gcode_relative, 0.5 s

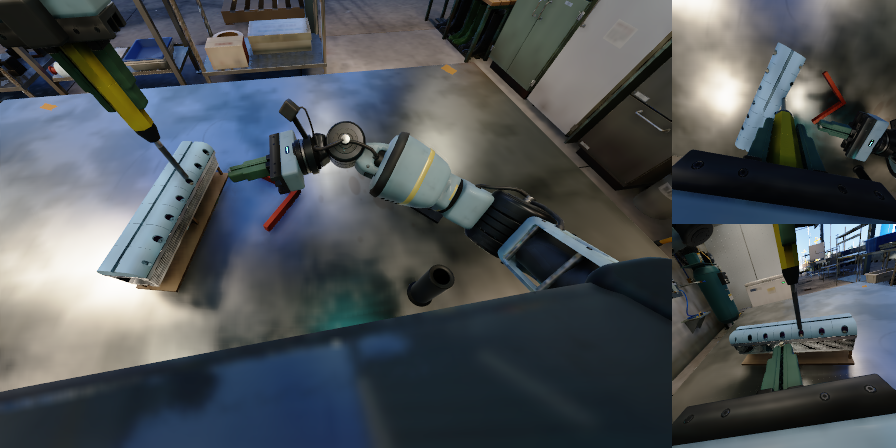R 534 121 895, 0 99 -16, 100 0 0, 2. L 572 235 1024, -1 -1 -100, 0 -100 1, 30. Base. Camera 209 -11 1205, 51 -9 -85, -17 -99 0

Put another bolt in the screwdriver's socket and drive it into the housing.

T1 G91 G1 X0.0 Y0.0 Z0.0 A0.0 B0.0 C0.0 S0.0
T2 G91 G1 X-11.1 Y-49.9 Z45.5 A0.0 B0.0 C0.0 S0.3
